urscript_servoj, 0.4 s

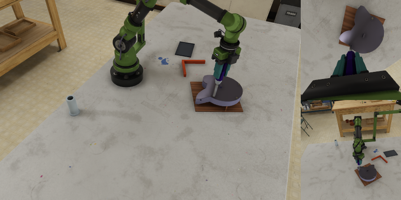R joints -3 26 -7 81 -23 88 7, 461 -16 200, -1 0 -100, 60 80 -1, 28. Camera 542 -841 811, -31 64 -70, 90 44 1
servoj([-0.0548, 0.4539, -0.1224, 1.4190, -0.3969, 1.5311, 0.1248])
rq_move(180)

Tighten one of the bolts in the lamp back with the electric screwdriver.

servoj([-0.0529, 0.4573, -0.1204, 1.4294, -0.3862, 1.5167, 0.1278])
rq_move(255)
